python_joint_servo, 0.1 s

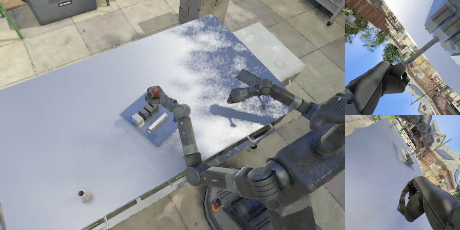R joints 36 34 -38 104 61 -57 -36, 501 -86 51, 30 13 -94, 31 92 22, 0, tips 18 38 106, 19 51 108, 7 45 63, -10 43 56, -22 42 50. L joints 39 22 -14 90 -24 -49 -47, 677 399 230, 50 86 -4, -86 50 8, 0, tips 35 -63 103, 20 -36 71, 6 -34 70, -9 -30 65, -21 -29 64. Torso joints 256. Base. Camera 28 654 1244, 41 -28 -87, -50 -86 4
right.servo_j([0.620, 0.586, -0.661, 1.811, 1.067, -0.995, -0.630])
right.gripper.move(0.000)
right.move_thumb(0.018, 0.038, 0.106)
right.move_index(0.019, 0.051, 0.108)
right.move_middle(0.007, 0.045, 0.063)
right.move_ring(-0.010, 0.043, 0.056)
right.move_little(-0.022, 0.042, 0.050)
left.servo_j([0.682, 0.386, -0.245, 1.564, -0.414, -0.855, -0.823])
left.gripper.move(0.000)
left.move_thumb(0.035, -0.063, 0.103)
left.move_index(0.020, -0.036, 0.071)
left.move_middle(0.006, -0.034, 0.070)
left.move_ring(-0.009, -0.030, 0.065)
left.move_little(-0.021, -0.029, 0.064)
torso.move(0.256)
base.move(0.000, 0.000, 0.000)

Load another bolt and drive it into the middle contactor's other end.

right.servo_j([0.626, 0.581, -0.700, 1.781, 1.235, -0.928, -0.961])
right.move_thumb(0.018, 0.042, 0.104)
right.move_index(0.020, 0.048, 0.105)
right.move_little(-0.021, 0.041, 0.051)
left.servo_j([0.684, 0.386, -0.244, 1.565, -0.409, -0.859, -0.825])
left.move_thumb(0.034, -0.065, 0.102)
left.move_index(0.022, -0.043, 0.056)
left.move_middle(0.005, -0.044, 0.056)
left.move_ring(-0.010, -0.041, 0.055)
left.move_little(-0.022, -0.041, 0.048)
